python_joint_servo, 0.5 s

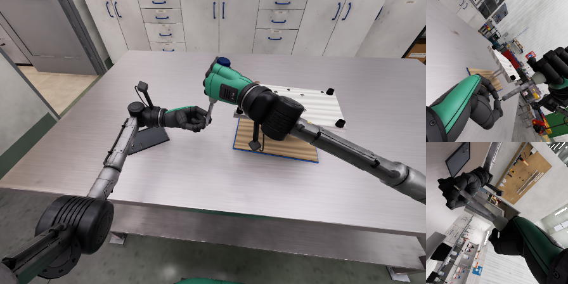R joints 63 36 -65 112 -5 -26 -18, 598 47 253, 99 11 -6, -11 99 10, 0, tips 35 64 103, 20 39 66, 6 37 67, -9 33 62, -22 32 59. L joints 43 12 -5 60 97 -91 6, 539 77 117, -59 -81 -5, -81 58 10, 0, tips 18 -39 106, 19 -54 108, 7 -45 63, -10 -43 56, -22 -41 51. Torso joints 206. Base. Head 7 39. Camera 159 10 491, 65 9 -75, 11 -99 -2
right.servo_j([1.094, 0.620, -1.139, 1.959, -0.085, -0.458, -0.322])
right.gripper.move(0.000)
right.move_thumb(0.035, 0.064, 0.103)
right.move_index(0.020, 0.039, 0.066)
right.move_middle(0.006, 0.037, 0.067)
right.move_ring(-0.009, 0.033, 0.062)
right.move_little(-0.022, 0.032, 0.059)
left.servo_j([0.748, 0.208, -0.082, 1.044, 1.691, -1.594, 0.097])
left.gripper.move(0.000)
left.move_thumb(0.018, -0.039, 0.106)
left.move_index(0.019, -0.054, 0.108)
left.move_middle(0.007, -0.045, 0.063)
left.move_ring(-0.010, -0.043, 0.056)
left.move_little(-0.022, -0.041, 0.051)
torso.move(0.206)
base.move(0.000, 0.000, 0.000)
head.move(0.114, 0.681)

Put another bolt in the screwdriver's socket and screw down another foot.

right.servo_j([1.105, 0.622, -1.145, 1.959, -0.069, -0.463, -0.322])
right.move_thumb(0.034, 0.065, 0.103)
right.move_index(0.020, 0.046, 0.055)
right.move_middle(0.005, 0.044, 0.060)
right.move_ring(-0.011, 0.043, 0.058)
right.move_little(-0.023, 0.042, 0.048)
left.servo_j([0.748, 0.208, -0.082, 1.046, 1.691, -1.594, 0.097])
left.gripper.move(0.004)
left.move_thumb(0.018, -0.033, 0.106)
left.move_index(0.018, -0.061, 0.108)
left.move_middle(0.006, -0.044, 0.072)
left.move_ring(-0.010, -0.041, 0.062)
left.move_little(-0.022, -0.039, 0.056)
